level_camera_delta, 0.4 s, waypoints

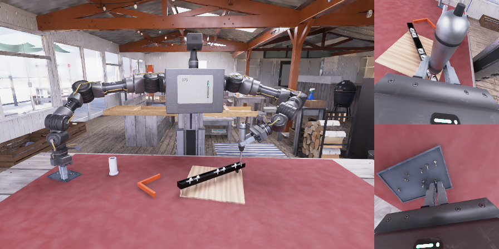R -631 509 957, 0 100 0, 86 0 -51, 7. L 282 345 1011, -87 49 -2, -2 0 100, 35. Base. Camera 527, 0 24 97, 100 0 0

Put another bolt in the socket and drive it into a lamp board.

R500504500500501500502 L500499500500500500465 B500500500
